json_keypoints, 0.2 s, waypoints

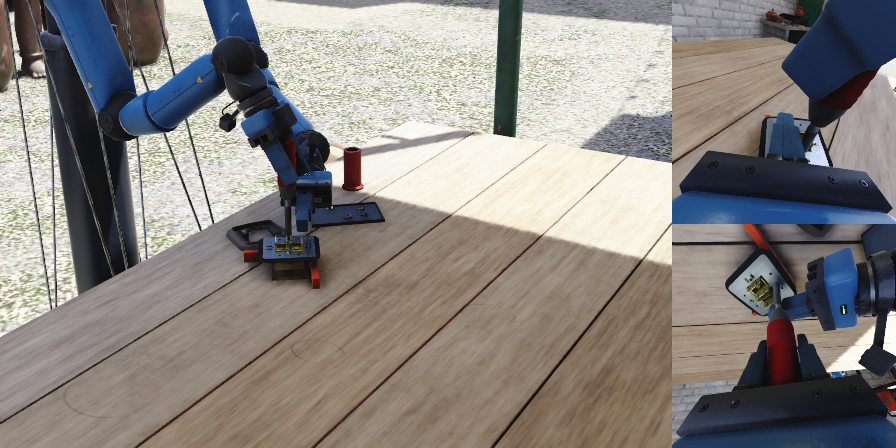R 613 -208 177, 48 8 -87, -16 99 0, 38. L 628 -214 89, 47 -84 -28, -87 -49 0, 0. Base. Camera 1512 -1474 740, -50 77 -39, 84 53 -2
{"right": {"points": [555.0, -217.0, 281.6, 617.9, -236.5, 177.2, 608.4, -179.3, 176.9]}, "left": {"points": [572.4, -113.2, 122.3, 619.7, -218.8, 88.7, 637.2, -209.0, 88.7]}, "base": [0.0, 0.0, 0.000]}

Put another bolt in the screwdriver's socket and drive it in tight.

{"right": {"points": [554.6, -216.9, 282.8, 616.5, -231.4, 178.3, 608.8, -184.0, 178.1]}, "left": {"points": [572.0, -113.2, 122.6, 619.4, -218.7, 89.0, 636.8, -208.9, 89.0]}, "base": [0.0, 0.1, 0.000]}
